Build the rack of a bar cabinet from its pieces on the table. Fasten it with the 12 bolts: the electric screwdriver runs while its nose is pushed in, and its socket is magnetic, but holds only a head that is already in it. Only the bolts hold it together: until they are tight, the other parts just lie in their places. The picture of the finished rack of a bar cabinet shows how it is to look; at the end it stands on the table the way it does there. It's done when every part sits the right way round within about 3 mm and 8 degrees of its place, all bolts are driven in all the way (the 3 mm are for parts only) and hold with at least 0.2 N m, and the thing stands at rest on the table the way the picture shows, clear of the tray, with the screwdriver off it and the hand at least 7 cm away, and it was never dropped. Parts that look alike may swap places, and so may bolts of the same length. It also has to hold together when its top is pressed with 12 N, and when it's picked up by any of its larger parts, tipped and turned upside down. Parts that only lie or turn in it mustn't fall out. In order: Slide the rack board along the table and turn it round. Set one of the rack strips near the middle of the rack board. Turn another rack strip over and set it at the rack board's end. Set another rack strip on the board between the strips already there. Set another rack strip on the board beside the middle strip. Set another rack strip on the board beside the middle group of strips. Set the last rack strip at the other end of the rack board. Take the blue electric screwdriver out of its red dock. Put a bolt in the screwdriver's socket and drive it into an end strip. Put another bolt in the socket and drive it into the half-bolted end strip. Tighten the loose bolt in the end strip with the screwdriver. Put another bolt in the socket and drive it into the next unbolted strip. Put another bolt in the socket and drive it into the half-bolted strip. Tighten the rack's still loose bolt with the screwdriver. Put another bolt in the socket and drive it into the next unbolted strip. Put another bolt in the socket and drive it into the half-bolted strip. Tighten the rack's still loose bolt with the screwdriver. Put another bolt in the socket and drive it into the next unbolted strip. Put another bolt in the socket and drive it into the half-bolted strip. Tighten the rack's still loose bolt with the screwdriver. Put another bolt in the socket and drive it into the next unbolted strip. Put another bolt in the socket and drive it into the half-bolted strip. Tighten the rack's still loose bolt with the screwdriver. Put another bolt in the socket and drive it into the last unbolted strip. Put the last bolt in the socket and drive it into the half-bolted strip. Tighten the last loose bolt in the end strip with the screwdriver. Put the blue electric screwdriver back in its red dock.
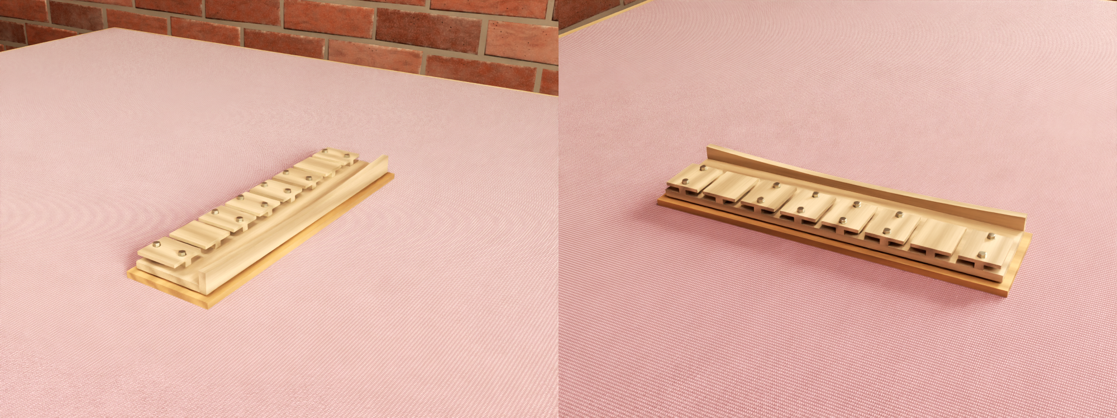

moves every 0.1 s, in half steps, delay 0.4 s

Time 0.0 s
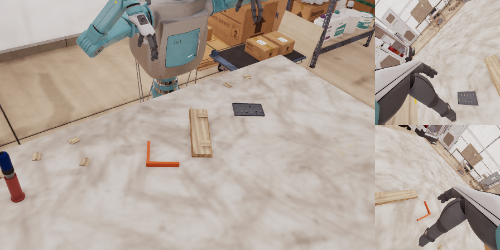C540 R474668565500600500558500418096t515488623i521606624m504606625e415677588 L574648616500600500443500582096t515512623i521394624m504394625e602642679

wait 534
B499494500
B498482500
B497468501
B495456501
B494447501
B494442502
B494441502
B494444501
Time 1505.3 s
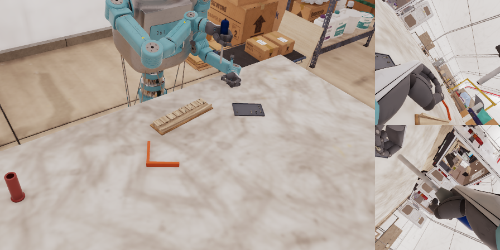C540 R559678610535504406594501535000t537563603i519534573m506533572e477688592 L561732615426476437435502576000t518460606i519448608m506457570e534740717

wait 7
Rm499511485
hold
hold
hold
Rm500511485
hold
Ri503513483
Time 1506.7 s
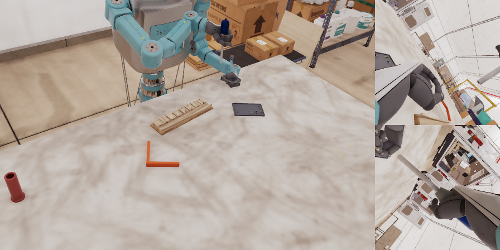C540 R559678610535504407594501535000t537563603i519534573m505533572e477688592 L561732615426476437435502576000t518460606i519448608m506457570e533740717

hold
Rm501511485
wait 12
Rm500511485
hold
hold
hold
hold
hold
hold
Rm499511486
hold
hold
hold
hold
Ri502513483m500511485
hold
hold
hold
hold
Rm501511485
hold
hold
hold
hold
R501500498 Le508500507
R502504497502502501500
R506512490502506501500 L500500500500496500500e505500512
R510518485501508498500m500511485 L500500500500492500500
R514524483501510498500 L499500502500490500500e494500515
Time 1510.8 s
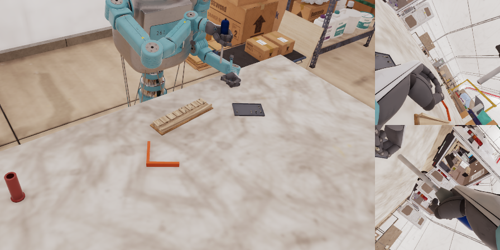C540 R559678610535504407594501535000t537563603i519534573m506533572e477688592 L561732615426476437435502576000t518460606i519448608m506457570e533740717

R516530479502512501500 L499500502500488500500
R514530478502512501500 L499500502500488500500e491498516
R512528479500512500500 L500498500500490500500
R509526484500508500500 L499500502500492500500e498500512
R505522491502504501500 L499500502500494500500
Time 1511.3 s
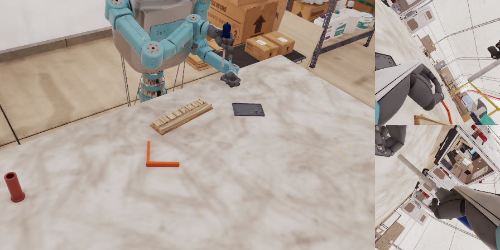C540 R561682607530504405595501530000t537563603i519534573m506533572e477690593 L561732615429476434431502573000t518460606i519448608m506457570e533740720

R502516497i503513483 Le504500509
R501512498
R500508500
R500504500
hold
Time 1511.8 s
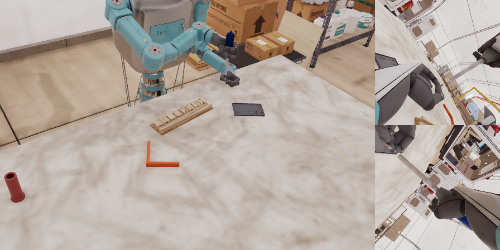C540 R564690602521504402598501522000t537563603i519534573m506533572e478693596 L561732615435476428425502567000t518460606i519448608m506457570e531740723

R500500500
hold
hold
hold
hold
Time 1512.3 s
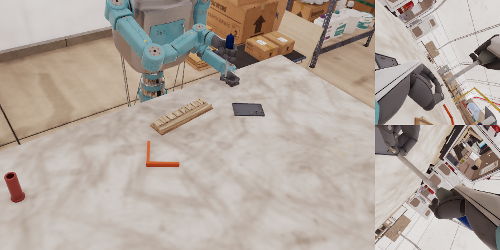C540 R564692602522504402598501522000t537563603i520534573m506533572e478694596 L561732615435476428425502566000t518460606i519448608m506457570e532740724

hold
hold
hold
hold
hold
hold
hold
hold
hold
hold
hold
hold
hold
hold
hold
hold
Rm499511485
hold
Ri502513483
hold
hold
Rm500511484
hold
hold
Rm501511485
hold
hold
hold
hold
hold
hold
hold
hold
hold
Rm500511485
hold
hold
hold
hold
hold
hold
Ri503513483
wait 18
L500498500500498500500e504498505
L500494500
L500492500e512498511
L500492500e517500511
L500492500e515498510
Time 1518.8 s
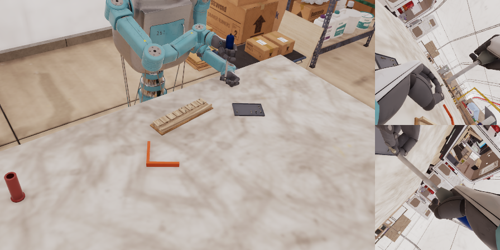C540 R564692602522504402598501522000t537563603i520534573m506533572e478694596 L561732615435476428425502566000t518460606i519448608m506457570e532740724

L499494502e513498510
Le513498510
L500498500e511498509
Le512498507
Rm500511486 L500496500e512498507
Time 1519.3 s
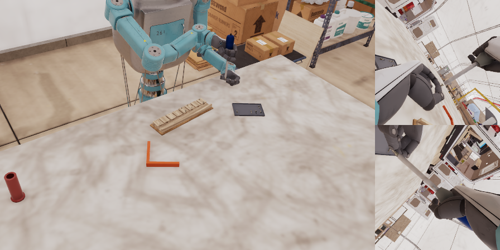C540 R564692602522504402598501522000t537563603i520534573m506533572e478694596 L561730615436476427425502566000t518460606i519448608m506457570e535740726

Le512498507
hold
L500498500e507498504
hold
hold
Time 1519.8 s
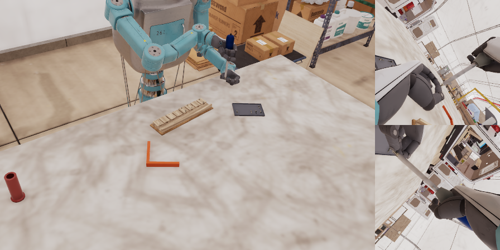C540 R564692602522504402598501522000t537563603i520534573m506533572e478694596 L561729615436476427425502566000t518460606i519448608m506457570e538739728

hold
Ri502513483
L500502500
L500506500
Rm500511485 L500510500
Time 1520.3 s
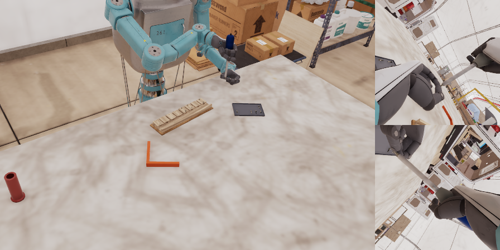C540 R564692602522504402598501522000t537563603i520534573m506533572e478694596 L561729615436476427425502566000t518460606i519448608m506457570e540739729

L500512500
L500510500
L500508500e502500501
hold
hold
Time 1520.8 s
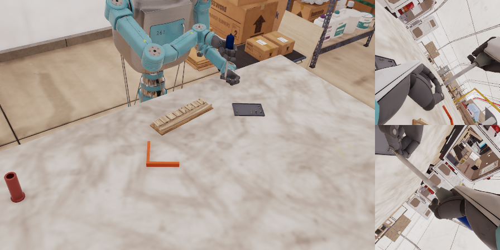C540 R564692602522504402598501522000t537563603i519534573m505533572e478694596 L561730615436476427425502566000t518460606i519448608m506457570e539739729

L500502500
hold
hold
hold
hold
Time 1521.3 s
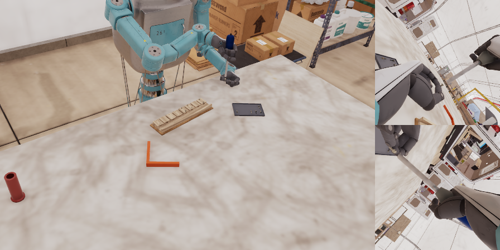C540 R564692602522504402598501522000t537563603i519534573m505533572e478694596 L561732615436476427425502566000t518460606i519448608m506457570e539739728

hold
hold
hold
hold
hold
hold
hold
hold
hold
hold
hold
hold
hold
hold
hold
hold
hold
hold
Ri503512483
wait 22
Rm500511484
Ri502513483
hold
hold
hold
hold
hold
hold
hold
hold
hold
Rm500511485
hold
hold
hold
hold
hold
hold
hold
hold
Rm501511485
hold
hold
hold
Rm500511485
hold
hold
hold
hold
hold
hold
hold
hold
hold
hold
hold
hold
Rm500511485
hold
hold
hold
hold
L499498502500498500500
L499494502e503498506
L499492502
L500492500
L500492500
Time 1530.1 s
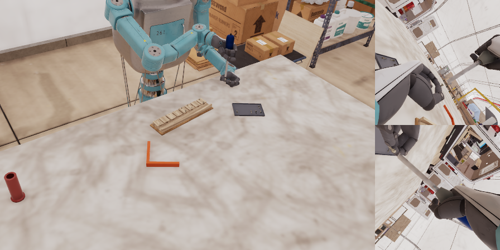C540 R564692602522504402598501522000t537563603i519534573m506533572e478694596 L561732615436476427425502566000t518460606i519448608m506457570e539739728

Ri503512483 L500492500
hold
L500496500500498500500
hold
L498498499
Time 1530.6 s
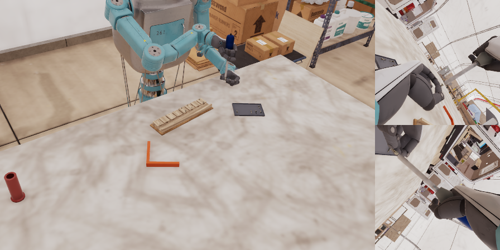C540 R564692602522504402598501522000t537563603i519534573m506533572e478694596 L561730615436476427424502565000t518460606i519448608m506457570e540739729

L498498499
Rm499511486 L500496500
L500496500
hold
hold
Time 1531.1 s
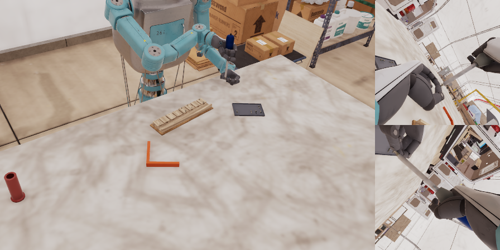C540 R564692602522504402598501522000t537563603i520534573m506533572e478694596 L561729615437476426424502564000t518460606i519448608m506457570e540739730

L499498502
Rm500511485 L499500502
hold
L500506500
L500512500
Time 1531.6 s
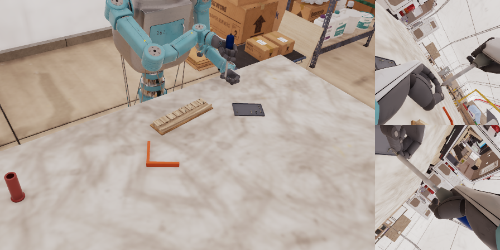C540 R564692602522504402598501522000t537563603i520534573m505533572e478694596 L561729615437476426424502564000t518460606i519448608m506457570e540739730

L500514500
Rm501511485 L502512501
L502510501
L500508500
hold
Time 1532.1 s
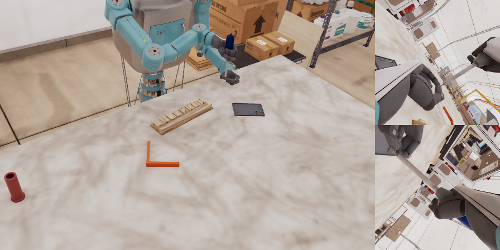C540 R564692602522504402598501522000t537563603i520534573m505533572e478694596 L561730615437476426424502565000t518460606i519448608m506457570e540739729

Ri502512483
hold
Rm500511485
hold
hold
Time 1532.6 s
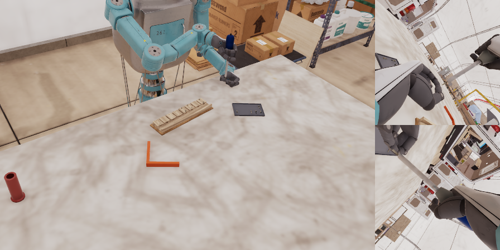C540 R564692602522504402598501522000t537563603i520534573m506533572e478694596 L561732615437476426424502564000t518460606i519448607m506457570e538739728

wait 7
Rm499511485
hold
hold
Rm500511485
hold
hold
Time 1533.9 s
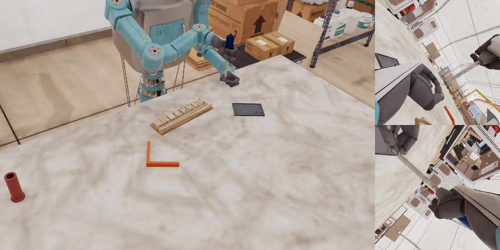C540 R564692602522504402598501522000t537563603i519534573m505533572e478694596 L561732615437476426424502564000t518460606i519448607m506457570e538739729

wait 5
Rm501511485
hold
hold
hold
hold
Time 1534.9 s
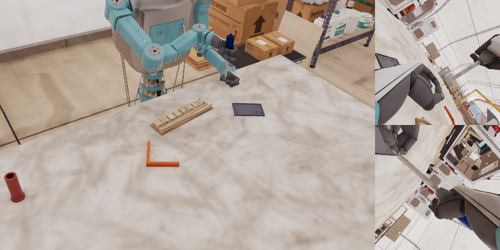C540 R564692602522504402598501522000t537563603i519534573m505533572e478694596 L561732615437476426424502564000t518460606i519448607m506457570e538739729

Rm500511485
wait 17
Rm499511485
hold
hold
hold
Lt500499500
R498498499m500511485 L503500504t501494497i501505498
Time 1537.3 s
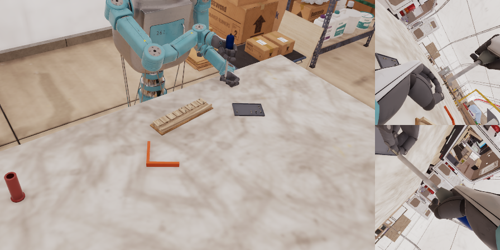C540 R564692602522504402598501522000t537563603i519534573m505533572e478694596 L561732615437476426424502564000t518460606i519448607m506457570e538739729

R497496498 L506502506t502489494i502509495m500499498
R488494493 L511504509499502497500t502485490i503513491m500500497
R479494488 L515508510500504496500i503513491m500500498
R463500480m501511484 L520508509505506487500t502488492i503510493
R448506474e454502468 L523508504509510475500t501496496i501502497m500500502
R435512469501498498500 L524504495516516463500t500504500i499495500m500500505
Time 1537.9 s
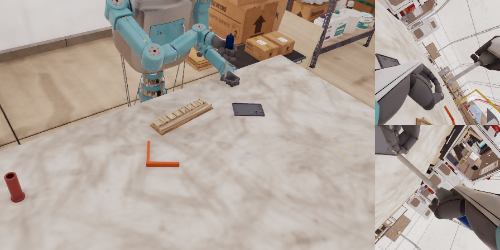C540 R564692602522504402598501522000t537563603i519534573m505533572e477694596 L562733616437476426424502564000t518459606i519449607m506457569e539739729

R428518465 L520502484521522454500t500506501i499493501
R421522461500498500500m500511485 L517498477527522447500m500500505e622454499
R418520459500498500500e406500464 L515498476531520444500t500503501m500500502
R417520461 L515498476535514444500m500500502
R418522462502498501500 L514502476537506445500
